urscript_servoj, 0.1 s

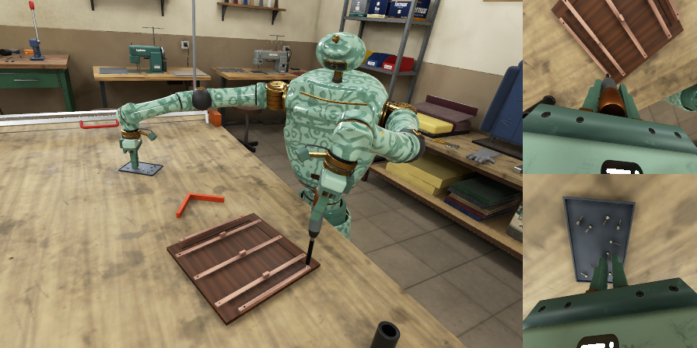R joints 92 65 -86 39 122 -97 59, 513 -663 25, 0 0 -100, 82 57 0, 10. L joints 104 13 -61 45 121 -126 -1, 690 138 201, 5 -20 -98, -97 -24 0, 30. Torso joints 198. Base. Camera 1309 275 598, -81 -38 -45, -46 89 8
servoj([1.6013, 1.1276, -1.4985, 0.6762, 2.1293, -1.6862, 1.0217]) # right
rq_move(232) # right
servoj([1.8080, 0.2273, -1.0572, 0.7933, 2.1103, -2.1945, -0.0176]) # left
rq_move(185) # left
set_torso([0.198])
set_base([0.000, 0.000, 0.0000])

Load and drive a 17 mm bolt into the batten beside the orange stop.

servoj([1.5906, 1.1209, -1.4963, 0.6626, 2.1278, -1.6759, 1.0096]) # right
servoj([1.8059, 0.2270, -1.0570, 0.7931, 2.1075, -2.1919, -0.0200]) # left
rq_move(254) # left
set_base([0.000, 0.000, -0.0001])
